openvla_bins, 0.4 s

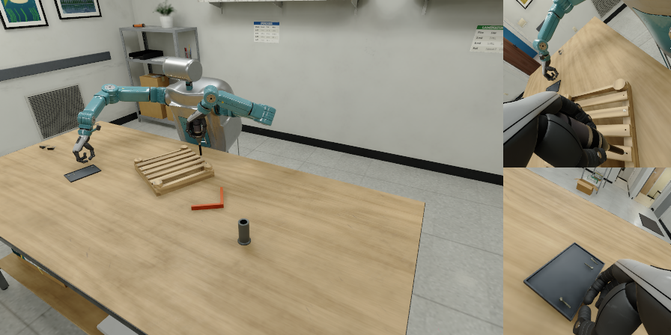R -847 -31 1592, 30 85 44, -61 52 -60, 0, tips 18 37 106, 19 57 108, 7 43 74. L -254 -155 1467, 11 89 44, 96 2 -28, 25, tips 19 -28 124, 24 -67 125, 6 -68 124. Base. Camera 761, -2 -87 -49

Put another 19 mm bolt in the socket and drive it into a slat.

128 128 128 128 128 128 0 128 128 128 128 128 128 128 128 128 127 132 130 128 128 128 25 128 128 128 128 128 128 128 128 128 128 128 128
